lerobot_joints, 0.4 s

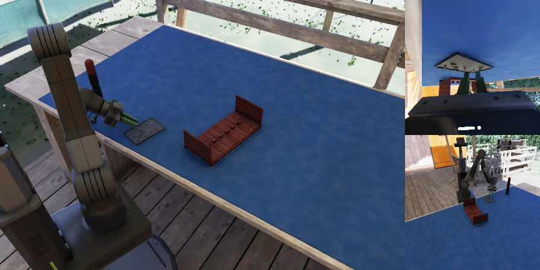R joints -76 37 116 -55 65 -28, 337 268 41, 66 -44 -61, 55 83 0, 14. Torso joints 303. Base. Camera -75 -755 958, 44 59 -68, 79 -61 -2
{"j1.pos": -75.7, "j2.pos": 36.8, "j3.pos": 116.4, "j4.pos": -55.4, "j5.pos": 64.5, "j6.pos": -27.9, "grip.pos": 13, "t1.pos": 302.8, "forward.pos": 0.0, "left.pos": 0.0, "turn_left.pos": 0.0}

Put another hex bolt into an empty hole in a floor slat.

{"j1.pos": -74.2, "j2.pos": 38.3, "j3.pos": 117.6, "j4.pos": -57.3, "j5.pos": 62.8, "j6.pos": -25.7, "grip.pos": 9, "t1.pos": 302.8, "forward.pos": 0.1, "left.pos": -0.1, "turn_left.pos": 0.0}
